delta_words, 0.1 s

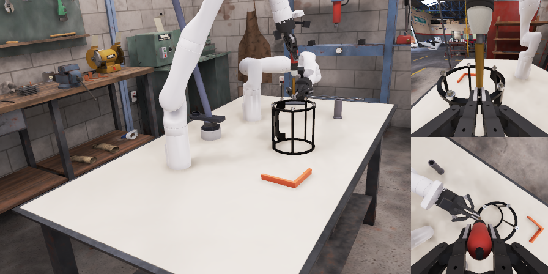R 353 205 1504, 28 96 0, 1 0 -100, 31. L 364 385 1523, -49 14 -86, -87 -1 49, 4. Camera 588, -3 34 94, 100 8 0

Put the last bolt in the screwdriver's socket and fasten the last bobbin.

R up 2 tipaway 0 close 29 L down 3 tipaway 1 close 3
